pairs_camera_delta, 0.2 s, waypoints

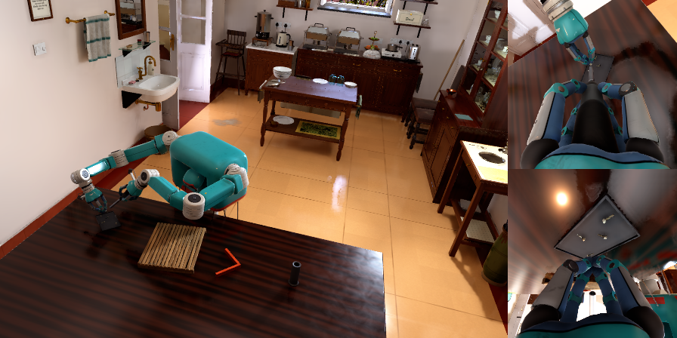R -791 217 2018, 42 85 33, 79 -52 33, 0, tips 0 -6 124, 7 0 124, 0 5 124, -6 0 124. L -649 138 1935, -72 48 50, 6 -67 74, 22, tips 0 20 122, 19 0 122, 0 -16 122, -16 0 122. Base. Camera 2069, 8 -87 -49

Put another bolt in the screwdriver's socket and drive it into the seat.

R: position x=+0 y=+0 z=+0 grip=+1 thumb thumb_x=+0 thumb_y=+14 thumb_z=-9 index index_x=-20 index_y=+0 index_z=-12 middle middle_x=+0 middle_y=-19 middle_z=-12 ring ring_x=+19 ring_y=+0 ring_z=-12 | L: position x=+0 y=+2 z=+0 rotation rx=-4.6 ry=+3.0 rz=+3.1 grip=-14 thumb thumb_x=-1 thumb_y=-23 thumb_z=-13 index index_x=-33 index_y=+0 index_z=-24 middle middle_x=-5 middle_y=+27 middle_z=-19 ring ring_x=+30 ring_y=-1 ring_z=-21 | base forward=+0 left=+0 turn_left=+0.0
